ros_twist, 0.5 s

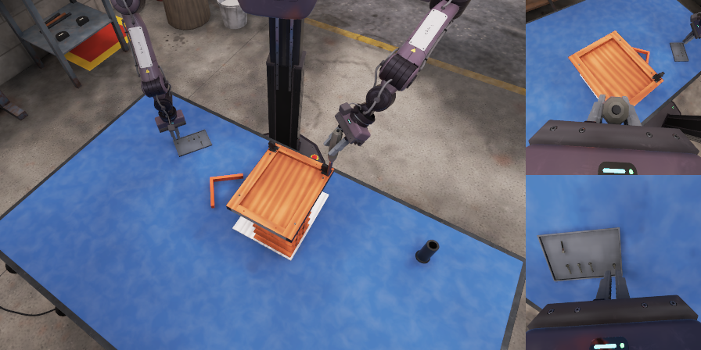R 340 -385 38, 0 0 -100, 60 -80 1, 7. L 506 258 331, 29 -51 -81, -87 -50 1, 29. Base. Camera 1208 247 1186, -54 -16 -83, -23 97 -4

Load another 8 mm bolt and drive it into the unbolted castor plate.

right_twist: {linear: {x: 0.000, y: 0.000, z: 0.000}, angular: {x: 0.00, y: 0.00, z: 0.00}}
right_gripper: {position: 0.009}
left_twist: {linear: {x: -0.004, y: 0.003, z: -0.003}, angular: {x: 0.01, y: 0.00, z: 0.00}}
left_gripper: {position: 0.000}
cmd_vel: {linear: {x: 0.000, y: 0.000}, angular: {z: 0.000}}
